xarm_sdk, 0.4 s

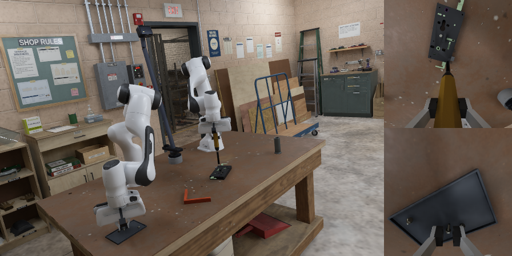R 484 -700 29, 0 0 -100, -42 -91 1, 13. L 374 47 207, 0 0 -100, -77 -64 0, 28. Camera 1510 -1163 643, -73 66 -21, 69 72 -13
right.set_servo_cartesian([483.6, -700.1, 28.7, 179.7, 0.1, -25.0])
right.set_gripper_position(143)
left.set_servo_cartesian([374.4, 47.3, 206.8, -179.9, -0.1, -50.5])
left.set_gripper_position(297)

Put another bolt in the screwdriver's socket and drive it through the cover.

right.set_servo_cartesian([483.5, -700.3, 28.7, 179.7, 0.1, -25.0])
left.set_servo_cartesian([373.0, 47.4, 208.7, -180.1, 0.1, -50.5])
left.set_gripper_position(1)
